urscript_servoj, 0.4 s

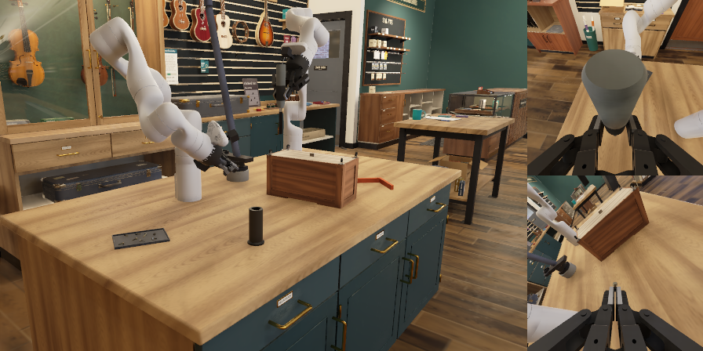R joints -73 52 -43 99 -12 79 94, 363 -414 183, -8 85 -52, 81 -25 -53, 2. L joints 51 20 8 84 -48 43 -115, 409 -222 402, 11 -75 -65, -99 -13 -1, 30. Camera 1226 -1304 464, -62 75 -24, 77 64 1
servoj([-1.2761, 0.9113, -0.7569, 1.7261, -0.2055, 1.3776, 1.6370]) # right
rq_move(250) # right
servoj([0.8832, 0.3499, 0.1391, 1.4743, -0.8343, 0.7521, -2.0125]) # left
rq_move(164) # left

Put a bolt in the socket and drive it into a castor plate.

servoj([-1.2697, 1.0325, -0.8783, 1.7476, -0.2655, 1.3492, 1.8152]) # right
rq_move(255) # right
servoj([0.8826, 0.3490, 0.1390, 1.4738, -0.8348, 0.7531, -2.0122]) # left
rq_move(255) # left
